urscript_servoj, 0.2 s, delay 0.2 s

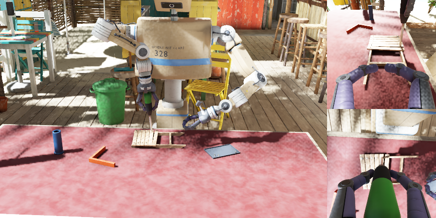R joints 107 13 -119 122 -54 4 106, 271 -114 159, -8 9 -99, 1 100 9, 28, tips 0 -22 145, 0 23 146. L joints 28 36 -50 92 -50 8 118, 340 61 95, 5 -88 -46, -100 -8 4, 12, tips 0 14 130, 0 -14 130. Torso joints 539. Base. Camera 1936 50 828, -93 -5 -37, -5 100 0
servoj([1.8694, 0.2185, -2.0791, 2.1270, -0.9385, 0.0719, 1.8447]) # right
rq_move(198) # right
set_thumb([0.000, -0.022, 0.145]) # right
set_index([0.000, 0.023, 0.146]) # right
servoj([0.4936, 0.6287, -0.8653, 1.6049, -0.8761, 0.1472, 2.0637]) # left
rq_move(231) # left
set_thumb([0.000, 0.014, 0.130]) # left
set_index([0.000, -0.014, 0.130]) # left
set_torso([0.539])
set_base([0.000, 0.000, 0.0000])

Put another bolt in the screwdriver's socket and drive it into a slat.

servoj([1.7918, 0.4414, -2.1354, 1.9025, -0.8287, 0.3455, 1.4584]) # right
rq_move(229) # right
set_thumb([0.000, 0.004, 0.134]) # right
set_index([0.000, -0.016, 0.125]) # right
servoj([0.7490, 0.7378, -0.8978, 1.6611, -1.1851, -0.0356, 2.4121]) # left
rq_move(230) # left
set_base([0.000, 0.000, 0.0002])
